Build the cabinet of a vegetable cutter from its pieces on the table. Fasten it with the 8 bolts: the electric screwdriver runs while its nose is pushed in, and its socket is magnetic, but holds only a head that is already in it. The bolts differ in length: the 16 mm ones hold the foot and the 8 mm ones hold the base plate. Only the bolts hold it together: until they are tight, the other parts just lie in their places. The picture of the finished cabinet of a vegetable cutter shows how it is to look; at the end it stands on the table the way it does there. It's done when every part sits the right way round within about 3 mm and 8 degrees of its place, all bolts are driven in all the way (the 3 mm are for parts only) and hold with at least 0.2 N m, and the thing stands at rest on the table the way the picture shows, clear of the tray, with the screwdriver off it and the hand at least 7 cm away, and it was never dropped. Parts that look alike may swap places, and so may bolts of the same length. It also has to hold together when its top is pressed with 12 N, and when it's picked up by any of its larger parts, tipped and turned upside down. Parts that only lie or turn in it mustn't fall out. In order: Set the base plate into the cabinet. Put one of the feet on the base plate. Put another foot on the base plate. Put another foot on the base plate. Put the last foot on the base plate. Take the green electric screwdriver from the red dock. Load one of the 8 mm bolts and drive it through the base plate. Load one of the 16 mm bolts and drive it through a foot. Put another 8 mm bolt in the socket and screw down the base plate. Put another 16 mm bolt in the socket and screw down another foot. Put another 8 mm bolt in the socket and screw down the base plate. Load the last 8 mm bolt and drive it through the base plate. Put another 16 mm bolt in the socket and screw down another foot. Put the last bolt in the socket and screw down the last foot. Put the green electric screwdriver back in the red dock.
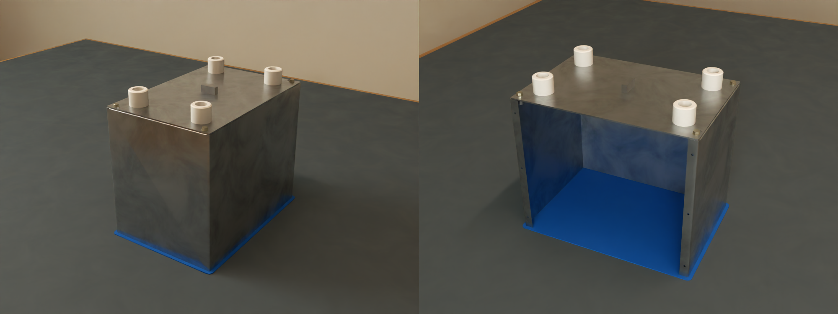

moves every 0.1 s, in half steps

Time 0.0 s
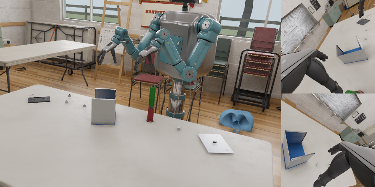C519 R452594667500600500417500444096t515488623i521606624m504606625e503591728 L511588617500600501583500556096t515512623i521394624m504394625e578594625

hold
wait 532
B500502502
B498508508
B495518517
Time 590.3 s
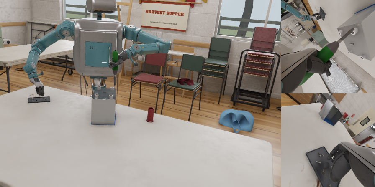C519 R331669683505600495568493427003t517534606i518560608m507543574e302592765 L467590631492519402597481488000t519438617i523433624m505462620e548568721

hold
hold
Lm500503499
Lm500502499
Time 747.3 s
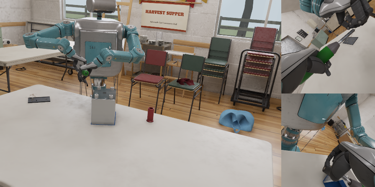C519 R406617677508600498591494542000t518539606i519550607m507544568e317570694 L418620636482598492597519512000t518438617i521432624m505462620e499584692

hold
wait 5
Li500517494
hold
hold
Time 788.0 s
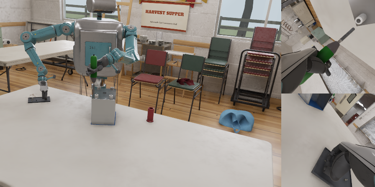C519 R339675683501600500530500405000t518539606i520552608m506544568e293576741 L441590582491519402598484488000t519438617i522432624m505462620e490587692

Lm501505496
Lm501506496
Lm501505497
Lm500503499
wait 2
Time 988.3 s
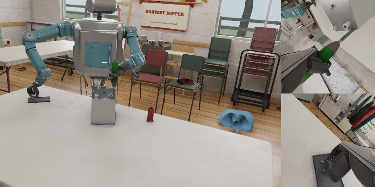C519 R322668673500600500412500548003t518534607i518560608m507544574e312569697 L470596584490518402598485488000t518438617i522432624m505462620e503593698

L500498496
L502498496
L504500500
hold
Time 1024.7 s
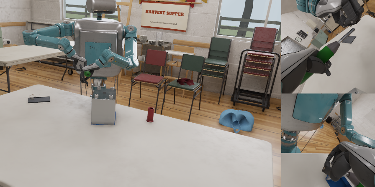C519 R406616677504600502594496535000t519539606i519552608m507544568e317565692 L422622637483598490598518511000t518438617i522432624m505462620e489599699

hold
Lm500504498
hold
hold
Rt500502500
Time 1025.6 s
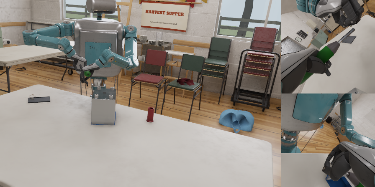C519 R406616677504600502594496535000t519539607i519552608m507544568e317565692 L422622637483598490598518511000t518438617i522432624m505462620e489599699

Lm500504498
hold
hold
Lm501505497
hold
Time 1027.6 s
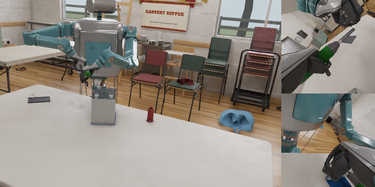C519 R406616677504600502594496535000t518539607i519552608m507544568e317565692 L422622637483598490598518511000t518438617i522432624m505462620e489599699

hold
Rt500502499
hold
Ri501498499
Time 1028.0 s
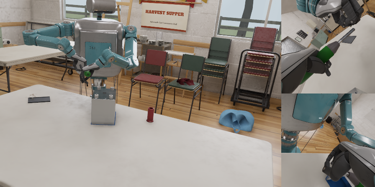C519 R406616677504600502594496535000t518539606i519551607m507544568e317565692 L422622637483598490598518511000t518438617i522432624m505462620e489599699

Ri500498499
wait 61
Lt505484490
hold
hold
hold
hold
hold
hold
hold
hold
hold
hold
hold
hold
hold
hold
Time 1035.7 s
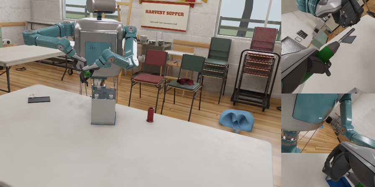C519 R406616677504600502594496535000t518539606i519551608m507544568e317565692 L422622637483598490598518511000t518438617i522432624m505462620e489599699

Ri500499500
hold
hold
Rt499503499i500498499
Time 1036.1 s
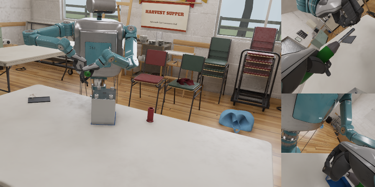C519 R406616677504600502594496535000t518539606i519552608m507544568e317565692 L422622637483598490598518511000t518438617i522432624m505462620e489599699

hold
hold
hold
Lt504484490
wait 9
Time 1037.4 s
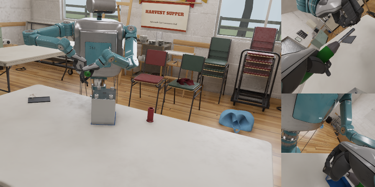C519 R406616677504600502594496535000t517539607i519552608m507544568e317565692 L422622637483598490598518511000t518438617i522432624m505462620e489599699

Rt501502498
Rt501502499
hold
hold
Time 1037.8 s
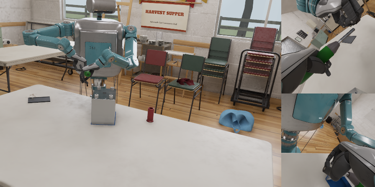C519 R406616677504600502594496535000t518539606i519552608m507544568e317565692 L422622637483598490598518511000t518438617i522432624m505462620e489599699

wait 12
Ri501497498
hold
hold
Rt500502499
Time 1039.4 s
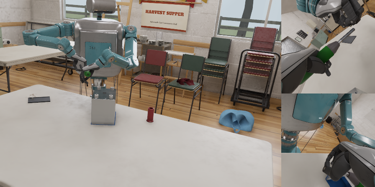C519 R406616677504600502594496535000t518539606i520552608m507544568e317565692 L422622637483598490598518511000t518438617i522432624m505462620e489599699

hold
hold
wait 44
R500500500500500498500 L498496500
R500500500505498489500 L492492499
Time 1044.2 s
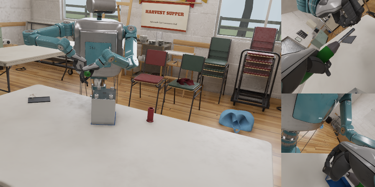C519 R406616677504600502594495535000t518539606i520552608m507544568e317565692 L421622637483598490598518511000t518438617i522432624m505462620e489599699

R498500500508496481500 L488490497
R496500498510494477500 L487488495
R498500498509494475500 L488490497
R500500500510494477500 L488492499
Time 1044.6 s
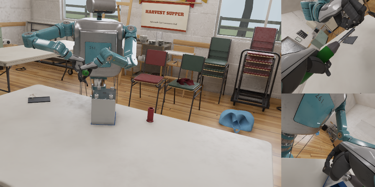C519 R406616677522597509589476538000t518539606i520552608m507544568e314570695 L418620636483598490598518511000t518438617i522432624m505462620e487597698

R498500500508496481500 L492494501
R498498500 L496494500
hold
hold
hold
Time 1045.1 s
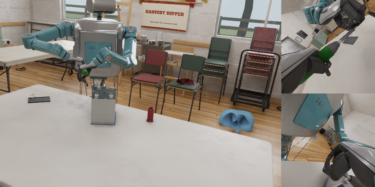C519 R406616677528595512587470538000t518539606i520552608m507544568e314572697 L418620636483598490598518511000t518438617i522432624m505462620e486597698

hold
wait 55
L500496504
L499496506
L499496508
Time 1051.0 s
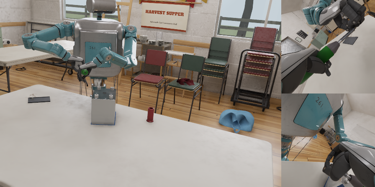C519 R406616677528595512587470538000t518539606i520552608m507544568e314572697 L417619637483598490598518511000t518438617i522432624m505462620e487597698

L499498508
hold
hold
L500498502
hold
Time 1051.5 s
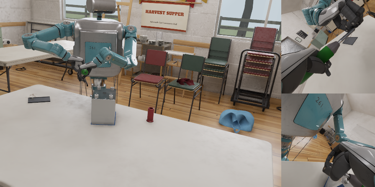C519 R406616677528595512587470538000t518539606i520552608m507544568e314572697 L417620638483598490598518511000t518438617i522432624m505462620e487598698

hold
L498496502
hold
L498496502
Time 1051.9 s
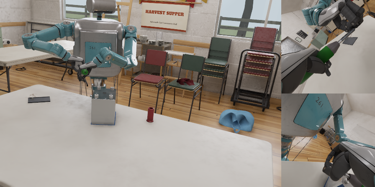C519 R406616677528595512587470538000t518539606i520552608m507544568e314572697 L417619638483598490598518511000t518438617i522432624m505462620e487598699

L498498502
hold
hold
R500502500 L502498500
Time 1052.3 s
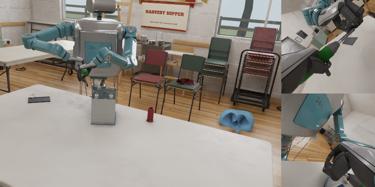C519 R406616677528595512587470538000t518539606i520552608m507544568e314572697 L417620638483598490598518511000t518438617i522432624m505462620e487598699

L502498502
hold
L500496502
hold
L498496502
hold
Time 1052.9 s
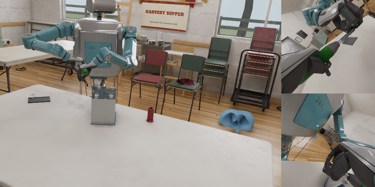C519 R406616677528595512587470538000t518539606i520552608m507544568e314572697 L417620638483598490598518511000t518438617i522432624m505462620e487598699

hold
R500500500
L500498502
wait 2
R500500500 L500498502
hold
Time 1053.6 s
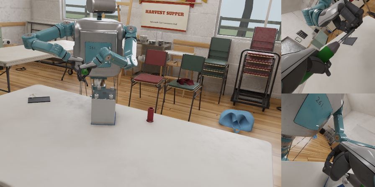C519 R406616677528595512587470538000t518539607i520552608m507544568e314572697 L417620639483598490598518511000t518438617i522432624m505462620e487598699

L500496498
L502496496
L503494494
L505494491
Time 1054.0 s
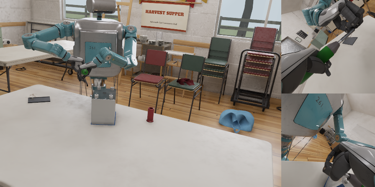C519 R406616677528595512587470538000t518539606i520552608m507544568e314572697 L417620638483598490598518511000t518438617i522432624m505462620e487598699

Rt501502499 L505494489
Rt500502499 L503496492
L501496494
hold
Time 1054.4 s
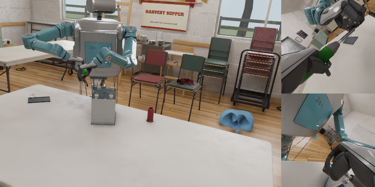C519 R406616677528595512587470538000t518540606i520550607m507544568e314572697 L418619636483598490598518511000t518438617i522432624m505462620e487597698

hold
Lm501506496
hold
Lm501505497
Lm500504498
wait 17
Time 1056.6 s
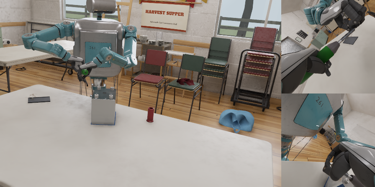C519 R406616677528595512587470538000t518540606i520550607m507544568e314572697 L418619636483598490598518511000t518438617i522433624m505462620e487597698

hold
hold
hold
hold
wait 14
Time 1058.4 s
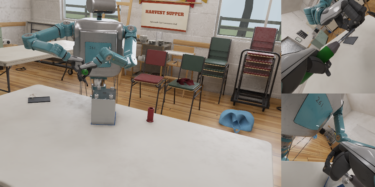C519 R406616677528595512587470538000t518540606i520550607m507544568e314572697 L418619636483598490598518511000t518438617i522433624m505462620e487597698

hold
hold
hold
hold
hold
hold
hold
hold
hold
hold
Lt505483489
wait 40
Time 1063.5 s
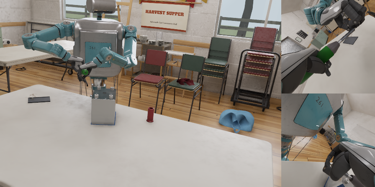C519 R406616677528595512587470538000t518540606i520550607m507544568e314572697 L418619636483598490598518511000t518438617i522432624m505462620e487597698

hold
hold
hold
Lt504484490
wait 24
Lm500504498
hold
hold
hold
hold
hold
hold
hold
hold
hold
hold
hold
Lm501505497
hold
hold
Lm500504498
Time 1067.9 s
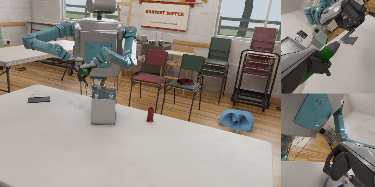C519 R406616677528595512587470538000t518540606i520550607m507544568e314572697 L418619636483598490598518511000t518438617i522432624m505462620e487597698

hold
hold
Lm501505497
hold
hold
Lm500504497
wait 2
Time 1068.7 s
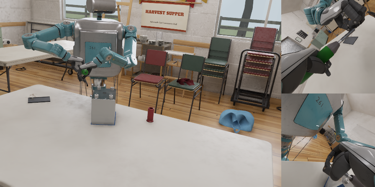C519 R406616677528595512587470538000t518540606i520550607m507544568e314572697 L418619636483598490598518511000t518438617i522432624m505462619e487597698

R494504505500496500500t500501499 L503496494
R480512518498490500500t500499500i500503500m500500502 L509492475
R466520524498482500500t500495500i499508500m500500505 L516484462496500500500t505484490
R455528515496472500500t500494501i499510501m500500505 L520476462488500497500
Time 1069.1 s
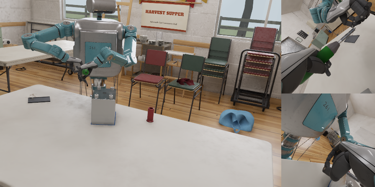C519 R401619680526595514583470547000t518537606i519555607m507543572e312573699 L420617630483598488598519511000t518438617i522432624m505462619e486594695

R452530505494464501500i499507501 L523470471477502494500
R452530501494462501500 L521468490469504491500
R450530502494462501500t500499500i499501500 L517470506465506492500
R450530502492462501500 L515470510465506492500e546510513
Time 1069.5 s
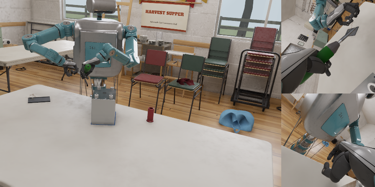C519 R390626681523596516567473569003t518534607i518560608m507544574e313574699 L424611627487593465599515504000t518438617i522432624m505462619e491594696

R452530501492464503500 L517470508465506492500e553500510
R452530499494464503500 L517470508465506492500
R450530500494462501500 L515472510465504492500
R448532502492462501500 L515472510465504492500
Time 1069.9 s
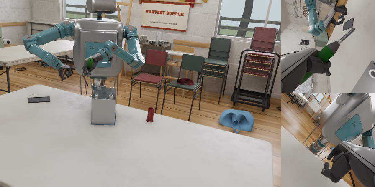C519 R379633681518597516545477586003t518534607i518560608m507544574e314575698 L428605628491581442600509497000t519438617i522432624m505462619e500595699

R450532502492464503500 L517470508465506492500
R450530502492464503500 L517470508465506492500
R450530502494462503500 L517472508465506492500
R450532502494462503500 L517474508465504492500
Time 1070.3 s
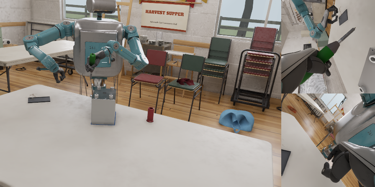C519 R368639681513598516520482596003t518534607i518560608m507544574e315576697 L432598629493563423600501492000t519438617i522432624m505462619e507597703

R452532501492464501500 L517472506465504492500
R452534501492464501500 L517472506465506492500
R450532502492462501500e500496500 L517474506465506492500
R452532501492462501500 L519474506465506492500
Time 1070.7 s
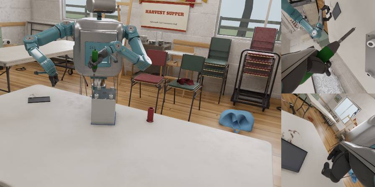C519 R357647681509599513493488599003t518534607i518560608m507544574e315576698 L436592630493540409599493489000t519438617i522432624m505462619e513599707

R450530502492464503500 L519478506465504492500
R450532504494464503500 L517488504467504492500
R450532504494462501500 L513504505473504493500
R450530504492462501500 L506524503485502496500
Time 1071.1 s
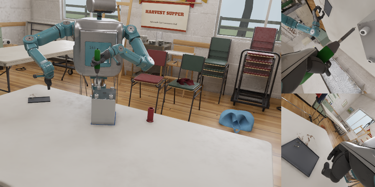C519 R348653681506599511470491595003t518534607i518560608m507544574e314577699 L439590630492520402598485489000t519438617i522432624m505462619e518601713

R450530502492464501500 L502532502
R450530502492464501500 L500520500
R450530502492464501500
R450528504492464501500
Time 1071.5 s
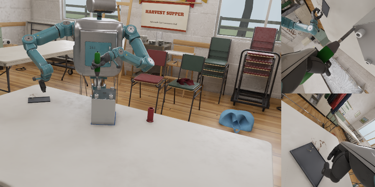C519 R336660682503600506443497582003t518534607i518560608m507544574e311576702 L439594630492518402598485489000t519438617i522432624m505462619e519603715

R450530504494464501500
R448530502494462503500
R450530502492464503500
R456528501492468501500
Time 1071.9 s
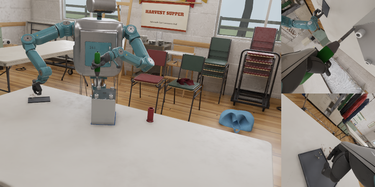C519 R325667682501600502423500564003t518534607i518560608m507544574e307576706 L439594630492518402598485489000t519438617i522432624m505462619e519603715

R466522502494474501500
R482510502
R494502501500496500500
hold
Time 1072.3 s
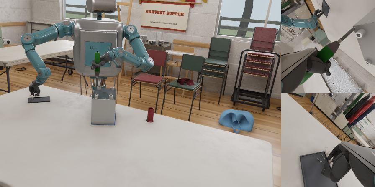C519 R321669682501600500417500556003t518534607i518560608m507544574e306576708 L439594630492518402598485489000t519438617i522432624m505462619e519603715

hold
hold
hold
Lt504484490
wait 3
Lm500504498
hold
hold
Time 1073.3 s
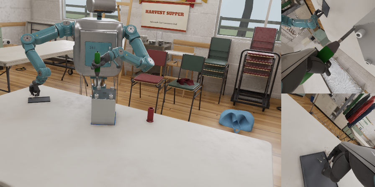C519 R321669682501600500418500557003t518534607i518560608m507544574e306576708 L439594630492518402598485489000t519438617i522432624m505462620e519603715

hold
hold
hold
hold
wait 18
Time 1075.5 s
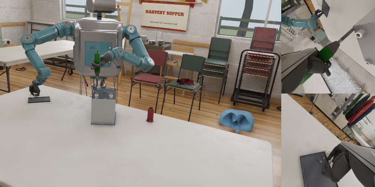C519 R321669682501600500418500557003t518534607i518560608m507544574e306576708 L439594630492518402598485489000t519438617i522432624m505462620e519603715

hold
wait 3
L498500500
L496500498500500500500
hold
